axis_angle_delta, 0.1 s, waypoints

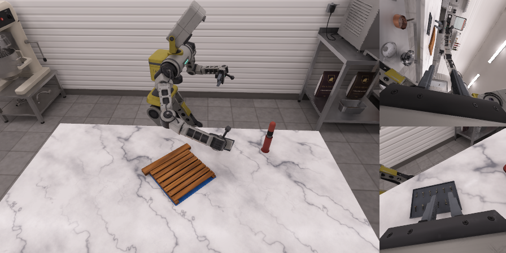R 471 -359 50, 8 78 -62, 99 -10 0, 26. L 309 142 140, 0 -100 1, 0 1 100, 40. Base. Camera 585 -1324 987, -25 72 -65, 95 31 -1

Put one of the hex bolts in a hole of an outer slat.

right position: 0.2 0.0 -1.6; rotation: 0.49 -0.03 -0.87 2.9
left position: 0.1 0.0 0.0
base: 0.0 0.0 0.0
